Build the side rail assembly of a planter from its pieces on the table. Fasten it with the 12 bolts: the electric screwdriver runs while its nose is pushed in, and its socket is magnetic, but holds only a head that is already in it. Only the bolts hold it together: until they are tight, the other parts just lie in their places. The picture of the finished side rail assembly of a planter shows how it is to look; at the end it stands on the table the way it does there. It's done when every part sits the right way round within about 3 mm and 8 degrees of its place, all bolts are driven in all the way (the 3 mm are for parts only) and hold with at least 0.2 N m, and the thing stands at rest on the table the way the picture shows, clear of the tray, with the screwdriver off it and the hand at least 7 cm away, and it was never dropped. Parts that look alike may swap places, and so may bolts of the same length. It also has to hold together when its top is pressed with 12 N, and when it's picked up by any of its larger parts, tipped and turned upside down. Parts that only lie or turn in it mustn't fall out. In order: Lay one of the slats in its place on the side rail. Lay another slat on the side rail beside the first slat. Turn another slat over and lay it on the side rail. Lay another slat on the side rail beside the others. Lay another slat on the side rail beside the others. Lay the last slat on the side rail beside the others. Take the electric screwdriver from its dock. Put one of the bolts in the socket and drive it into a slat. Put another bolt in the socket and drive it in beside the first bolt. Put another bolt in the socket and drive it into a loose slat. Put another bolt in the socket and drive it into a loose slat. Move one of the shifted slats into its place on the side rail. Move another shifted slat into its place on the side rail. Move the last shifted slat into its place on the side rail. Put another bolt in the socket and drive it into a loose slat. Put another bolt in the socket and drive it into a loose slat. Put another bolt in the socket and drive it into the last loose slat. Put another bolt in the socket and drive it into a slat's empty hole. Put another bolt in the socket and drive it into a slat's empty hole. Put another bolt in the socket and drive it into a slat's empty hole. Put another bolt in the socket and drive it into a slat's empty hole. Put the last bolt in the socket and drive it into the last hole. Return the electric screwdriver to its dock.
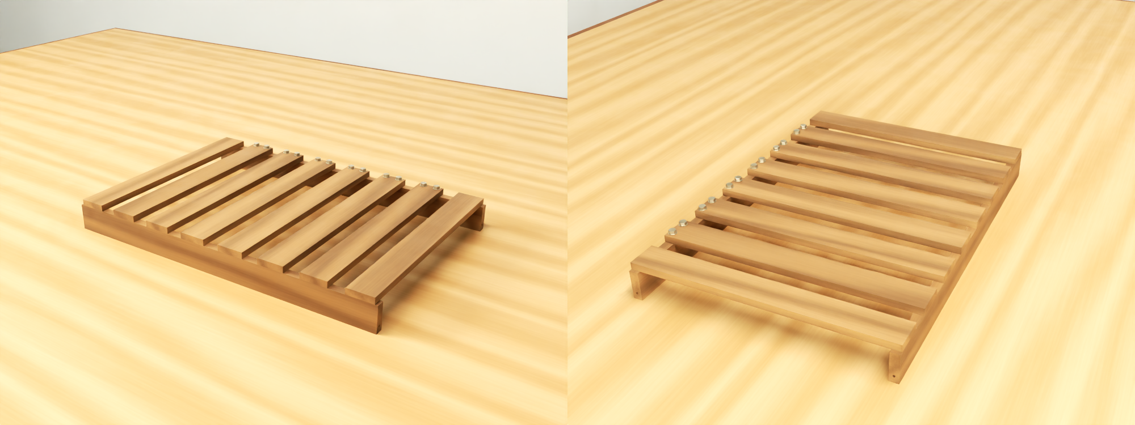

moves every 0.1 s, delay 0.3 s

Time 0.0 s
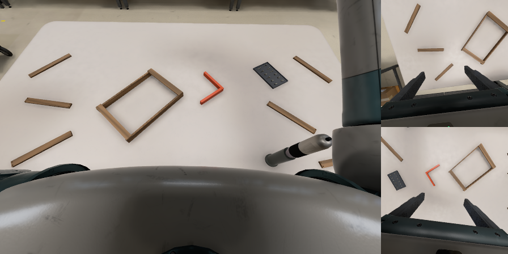C567 R498540370500600500400500502128e564509332 L365548314500600500600500498128e347495233

R501499499 L501499499
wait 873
R501500498
hold
Re502497503 Le496496502
hold
Re505493505 L501500498e493491502
Re505494505 Le493491502
R501500499e506492506
hold
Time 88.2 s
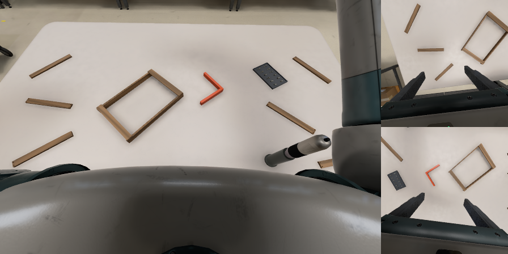C566 R497538373500600500400500503128e564506335 L364545318500600500600500497128e344491237

Re506491505 Le492490503
Re506491505 Le492490504
Re507487506 Le490487504
Re508484507 Le488484504
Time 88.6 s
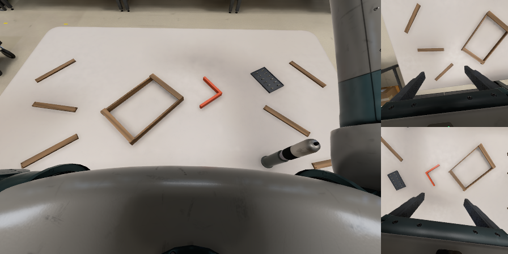C565 R496547375500600500400500502128e565513340 L364555318500600500600500498128e343498237

Re510481508 L501498499e485481505
Re512477510 Le483476505
Re514474511 Le481473506
Re516470511 Le478470506
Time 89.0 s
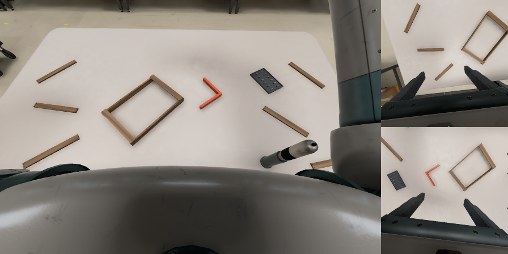C566 R494555376500600500400500502128e564520341 L362562320500600500600500498128e341504238

Re517466512 Le476466506
Re518463513 Le475462507
Re520460513 L501498499e474457507
Re521457514 Le473453508
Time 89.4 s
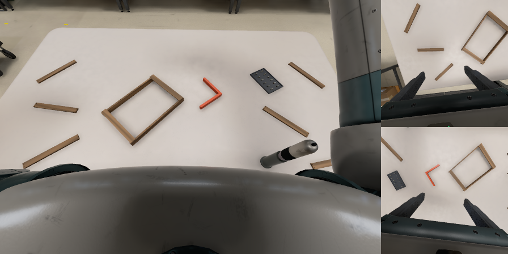C566 R494555377500600500400500502128e564520341 L362562320500600500600500498128e342503238

Re522454514 Le472449508
R501498499e522452515 Le472445508
Re523450515 Le471442509
Re523449515 Le471439509
Re524447515 L501497499e471437509
Re524447515 Le471436509
Re524446515 Le470436509
Re524446515 Le470436509
Re524446515 Le470436509
Re524446515 Le470436509
Re524446515 Le470436509
Re524446515 Le470436509
Re524446515 Le470436509
Re524446515 Le470436509
Re524446515 Le470436509
Re524446515 Le470436509
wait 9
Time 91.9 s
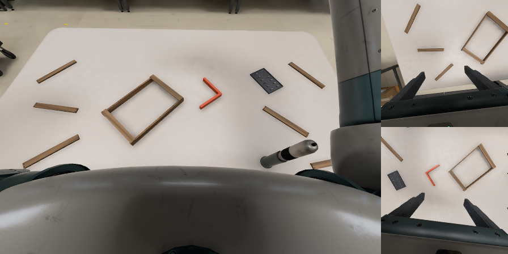C566 R494554377500600500400500502128e564519341 L362562320500600500600500498128e342503238

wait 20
L500500499
L499501501501501501500
L496502504502502502500
L493504507504503503500
L490506510505504503500e498505501
L487508514506505504500
L484510517507506506500
L481511520509507507500e496509502
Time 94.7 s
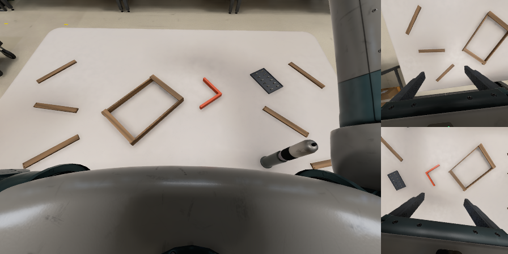C566 R494554377500600500400500502128e564519341 L361563322498600502600502496128e341505238

L478512523510509508500
L475512526511511509500e494512501
L473513529511512511500
L472513531512514513500e494514502
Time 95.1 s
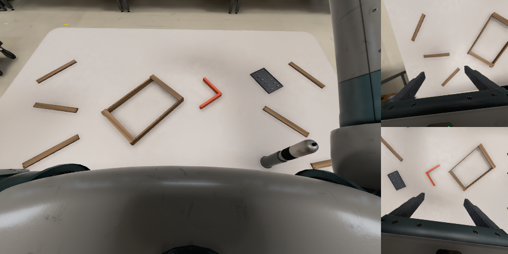C566 R494554377500600500400500502128e564519341 L355566328493599510599508489128e340507238

L471512534513515515500
L471511536513518516500
L471509538513519518500e493519503
L472508540513521520500
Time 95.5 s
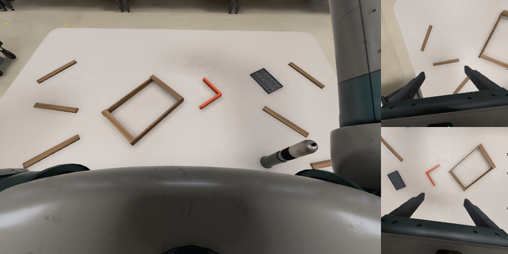C566 R494555377500600500400500502128e564520341 L347571337484596523595521478128e338512239

L475506542514523522500
L479505543514525523500
L483502544513527525500
L488501545513529527500e493526506
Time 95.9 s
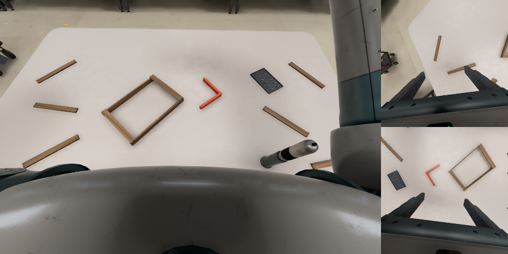C566 R494554377500600500400500502128e564519341 L337574349473588540583542463128e336517239

L494498546512530529500
L501497546512532531500e493529507
L507496545512533533500
L514496542512535535500e494526506
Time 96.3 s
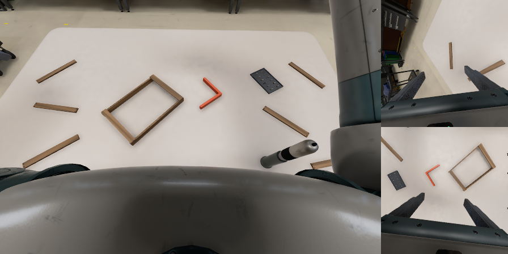C566 R494554377500600500400500502128e564519341 L332575362467575557560563451128e335522240

L519496539512536536500
L524498534512537537500
L525500527511537536500
L526502519510536534500
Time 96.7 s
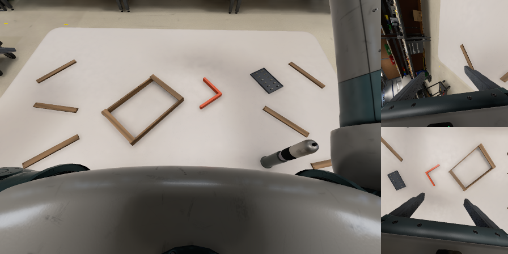C566 R494554377500600500400500502128e564519341 L333574378470553579509584447128e332531242

L526502511508536531500
L528502504507535530500
L530499499507536529500
L535498494508536530500
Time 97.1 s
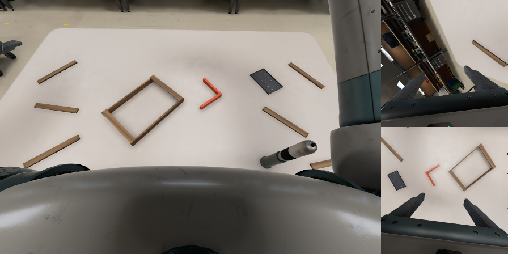C566 R494555377500600500400500502128e564520341 L340575387485536592463584461128e332534242

L539497490509538530500
L544498485509539532500
L546500482509540533500e499514504
L546505477509540535500
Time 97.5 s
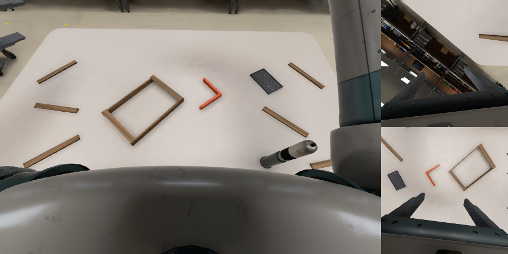C566 R495555377500600500400500502128e564520341 L350575388515527595424565493128e332536241

L543511474509540536500e498520508
L535517471508540537500
L527523469507539538500
L517530468505537538500e499521514
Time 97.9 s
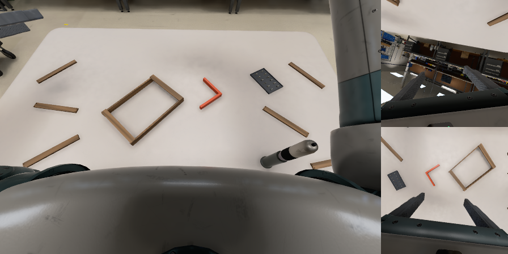C566 R495555377500600500400500502128e564520340 L365576383544529585412533535128e332539241

L506534468503534537500
L495536468501532536500
L485536469498529535500
L477535470496527534500
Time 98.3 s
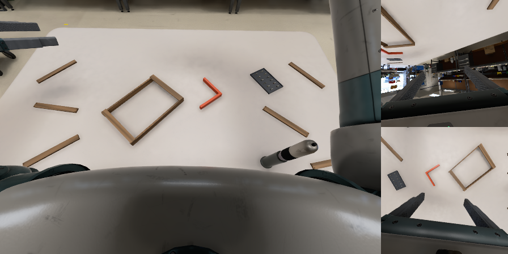C566 R495554377500600500400500502128e564519341 L373582374560543568425499567128e331542244

L469532472495524533500
L464529474494522531500e501514517
L459525475493519530500
L458520476491517528500e502510517
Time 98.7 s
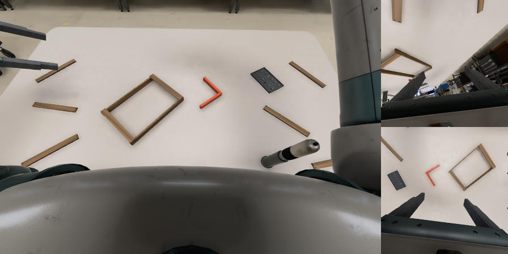C566 R495553377500600500400500502128e564519340 L369594364557569545461474588128e331547248

L457515477490515526500
L457510478490513524500
L458507479490511522500e502509515
Re497502499 L461503481490509520500
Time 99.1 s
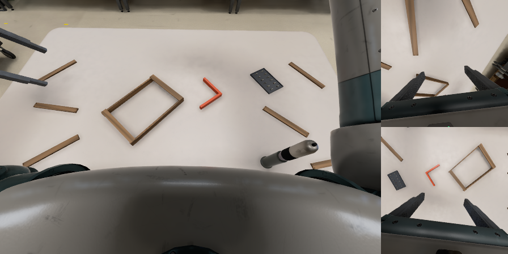C565 R499550377500600500400500503128e568515340 L362598358543585530487473595128e335546253

L464500482491507518500e502505513
Re496503499 L468498483491506516500
L471495485492505514500e502499510
Re496504500 L475495486492504512500
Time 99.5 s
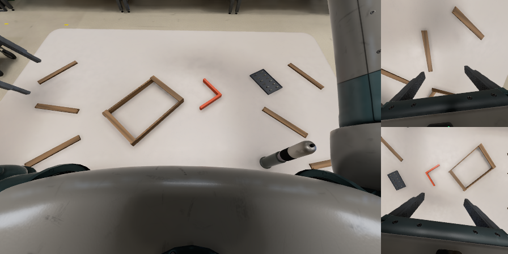C565 R499549375500600500400500504128e568514338 L348601351523596516507482598128e335548256

L479494488494503510500e501498509
L484495490495502508500
L487495492496501506500
L491496493497501505500
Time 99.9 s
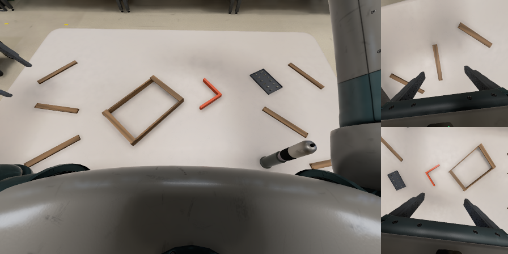C565 R499549375500600500400500504128e568514338 L337600346507600505515494599128e335549259

hold
hold
hold
hold
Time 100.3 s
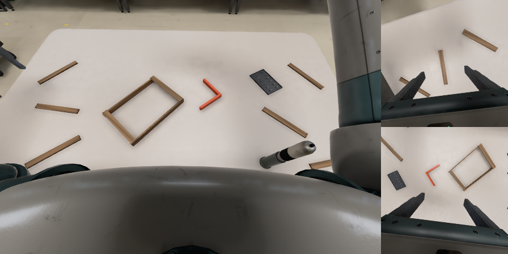C565 R499550375500600500400500504128e568514338 L333599344501600501517499599128e335549260

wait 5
L501499499500500500460
L501503499500500500460
L501510499500500500460
L500523499500500500460
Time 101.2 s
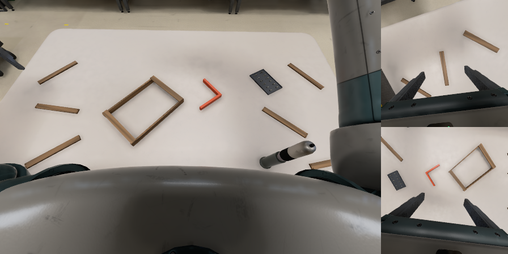C565 R499550375500600500400500504128e568514338 L332599343499600500517500598128e335549260

L499536500500500500460
L500546500500500500487
L501552499
L502548498
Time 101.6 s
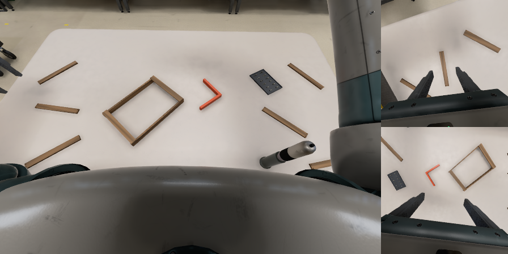C565 R499550375500600500400500504128e568514338 L332604343500600500517500598046e335549259

L503539498
L502527498
L502518498
hold
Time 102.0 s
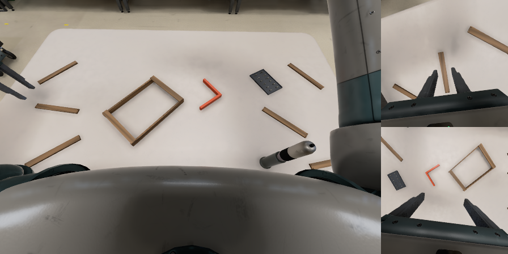C565 R499550375500600500400500504128e568514338 L332618343500600500517500598044e335551259

L501504498
hold
hold
hold
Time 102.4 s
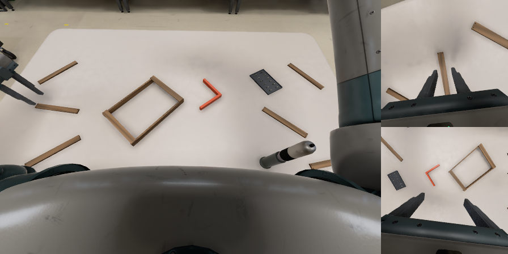C565 R499550375500600500400500504128e568514338 L332625343500600500517500598044e335552258

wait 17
L501500499
L501504498500499500500
L502511497
L503519495
L503526494
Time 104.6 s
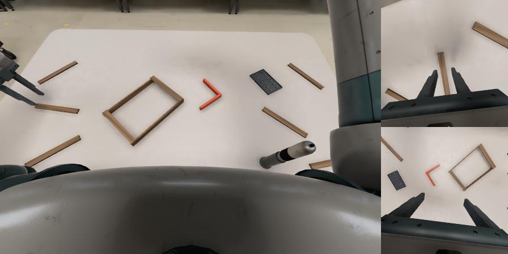C565 R499550375500600500400500504128e568514338 L332626343500600500517500598044e335552258

L504530495
L504528495500499500500
L503522497
L502513498
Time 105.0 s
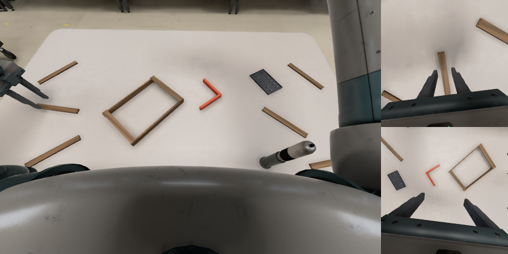C565 R499550375500600500400500504128e568514338 L333632342500600500517500599044e335553258

L501507499
L501503499
hold
hold
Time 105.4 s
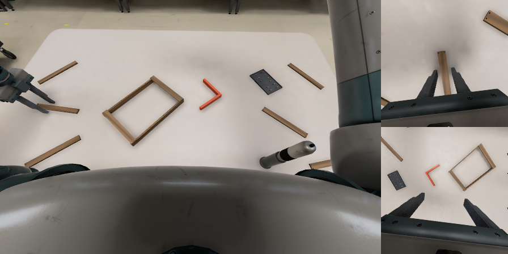C565 R499550375500600500400500504128e568514338 L333640341500600500516500599044e335554258

hold
L501499499500500500460
L501499499500500500460
L501499499500500500460
L501499499500500500490
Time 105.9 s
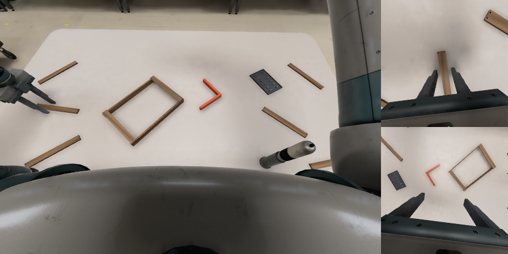C565 R498552378500600500400500502128e568516343 L333643341500600500514500599043e337557258

L501499499500500500490
L501499499500500500490
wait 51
R502500498500500502500 L501497499
R505502496500500505500e513503500 L501490499
R509506492501500510460e532506498 L502479499
R514511486501500518460e557511495 L507462500
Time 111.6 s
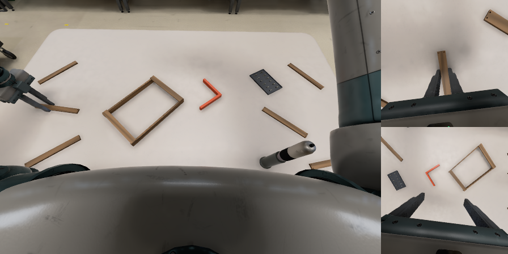C565 R498552378500600500400500502128e568516343 L333643341500600500514500599024e337557258

R518514480501500525460 L516453501500498499500
R521516475500500530460 L532454503499493494500
R522516473500500533460 L547462505498488489500
R522515472500500534500 L560472507498485485500
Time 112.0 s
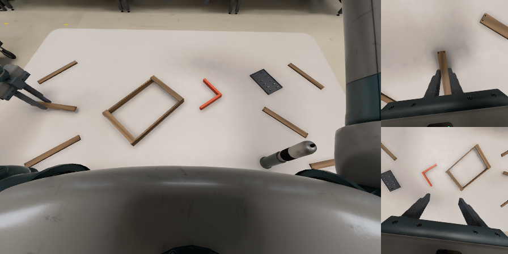C565 R502552372485599502401485504084e584517336 L335631341500600500515500599024e335552257

R522514473500500535500 L567479507497484484500
R523514472500499535500 L570482506497484484500
R525515472500499535500 L570483506496484484500
R527515472500500534500 L570482507496484484500
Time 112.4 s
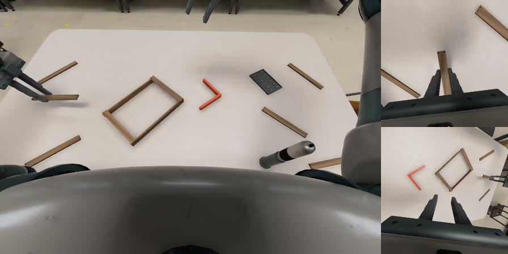C565 R507561367451587502413451501044e610538336 L351624344513599499499501600024e337555259

R529514472500500534500 L571482509495484484500
R529513471500500534500 L572482509494484484500
R529512471501499534500 L572481510493484484500
R528510472501500533500 L567481510493485484500
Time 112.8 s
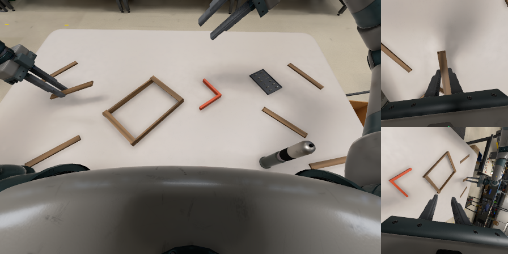C565 R514565360426567502433426501044e627555325 L370619346527596499484505599024e337557262

R527509474501500532500 L563481510493486485500e508513522
R527509476500500531500 L561481508493486485500
R526509479500500530500 L562479506492486485500
R522507483500500525500 L565479504491486484500
